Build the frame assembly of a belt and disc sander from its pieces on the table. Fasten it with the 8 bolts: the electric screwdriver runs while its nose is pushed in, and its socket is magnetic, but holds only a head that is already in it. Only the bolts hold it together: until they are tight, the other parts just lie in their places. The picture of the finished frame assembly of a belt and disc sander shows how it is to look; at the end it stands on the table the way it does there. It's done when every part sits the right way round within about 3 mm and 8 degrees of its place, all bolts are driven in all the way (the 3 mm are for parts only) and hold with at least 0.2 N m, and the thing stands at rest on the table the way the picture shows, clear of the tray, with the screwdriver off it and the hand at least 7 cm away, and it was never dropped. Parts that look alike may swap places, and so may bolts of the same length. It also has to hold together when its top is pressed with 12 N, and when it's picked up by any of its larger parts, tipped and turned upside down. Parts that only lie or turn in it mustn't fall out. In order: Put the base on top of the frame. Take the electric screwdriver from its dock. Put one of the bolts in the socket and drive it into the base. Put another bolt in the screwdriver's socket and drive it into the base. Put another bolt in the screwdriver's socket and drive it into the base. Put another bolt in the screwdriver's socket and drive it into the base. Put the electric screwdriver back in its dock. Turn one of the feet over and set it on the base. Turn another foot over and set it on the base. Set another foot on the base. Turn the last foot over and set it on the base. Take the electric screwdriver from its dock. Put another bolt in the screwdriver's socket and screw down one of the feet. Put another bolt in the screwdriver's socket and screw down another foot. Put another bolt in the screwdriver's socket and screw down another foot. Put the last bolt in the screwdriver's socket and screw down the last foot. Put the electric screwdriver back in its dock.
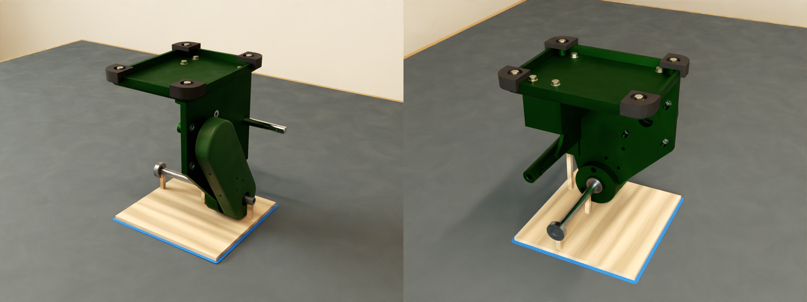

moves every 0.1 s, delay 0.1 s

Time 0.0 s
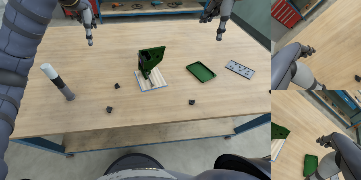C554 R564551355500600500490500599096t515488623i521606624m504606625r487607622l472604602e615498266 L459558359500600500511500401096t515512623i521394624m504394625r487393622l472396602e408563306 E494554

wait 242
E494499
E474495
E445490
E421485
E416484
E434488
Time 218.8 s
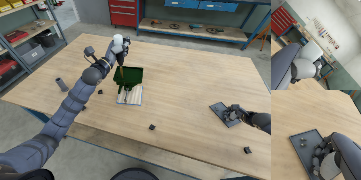C550 R629658334479597513552500585000t517537607i518558608m506543574r490540566l478539560e636571238 L497565371595492530531517407000t536435602i520465574m506467573r491472570l480473568e414617283 E507550

Ri501495500
R500501500t500500499i500499499
Rt501505498i501497497m500500498r500501498l500500498
Rt501509497i501495496m500500497r500500497l501500497
Rt501508497i501494497m500500497r500500497 Lt497491494
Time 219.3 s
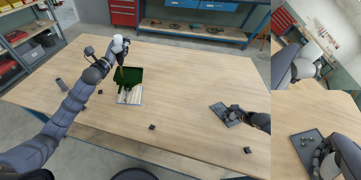C550 R629658334479597513552500585000t517536605i519553607m506543574r490540566l478539559e635571238 L497565371595493530531517407000t536435602i520465574m506467573r491472570l480473568e414617283 E507550

Rm500500497r500500497l501501497
Ri501494497m500500497r500500497
Rm500500497r500500497l500500498
Rm500500497r500500497l500500498
Rm500500497l500500498
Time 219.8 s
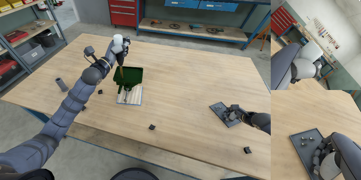C550 R629658334479597513552500585000t518538605i520552607m506544569r490540561l479540555e635571238 L497565371595493530531517407000t536435602i520465574m506467573r491472570l480473568e414617283 E507550

Rm500500497r500501497l500501498
Rm500500497l500501498
R500498500
R500496500m500501498r499501499l500501499
R500493500i501494496r499501499l500501499 Lm499489481
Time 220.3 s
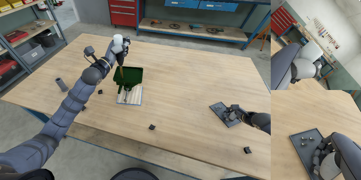C550 R629658334479597513553500585000t518538605i520552607m506544564r490541557l479541552e635570238 L496565371595493530531517407000t536435602i520465574m506467573r491472570l480473568e414617283 E507550

R500489500m500501499
R500487500r500501499
R500488500
R500493500r500501499
hold
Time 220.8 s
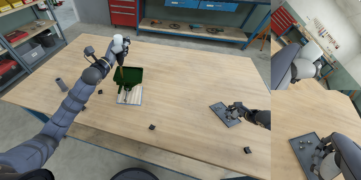C550 R629652334479597513553500585000t518538605i520552607m506545563r490542556l478542551e636568236 L497565371595493530531517407000t536435602i520465574m505467573r491472570l480473568e414617283 E507550

Lt498491495
Rr500501500
hold
hold
hold
hold
hold
hold
Lm500489481
Lt497490494
hold
hold
hold
hold
hold
hold
hold
hold
Lt497490493
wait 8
Lt498491494
Ri500493496
hold
hold
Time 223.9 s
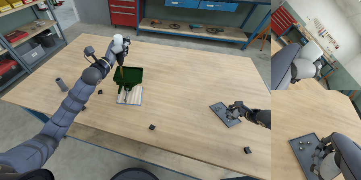C550 R629652334479597513552500585000t518538605i519552607m506545563r490543556l478542551e636567236 L497565371595493530531517407000t537435602i520465574m505467573r491472570l480473568e414617283 E507550

Lt497491495
hold
hold
Li502491478
hold
hold
Lm500489480
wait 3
R494494503501499503500t501510495i502490493 L500499500i501491478
R484482509502497508500t502512494i503488491 L500497500
